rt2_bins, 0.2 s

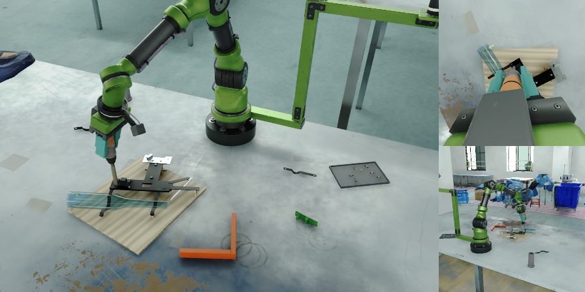R 413 -172 165, -1 -31 -95, -100 2 0, 35. Camera 1054 430 787, -73 -33 -60, -41 91 0

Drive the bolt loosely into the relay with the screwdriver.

0 128 128 125 128 128 128 187
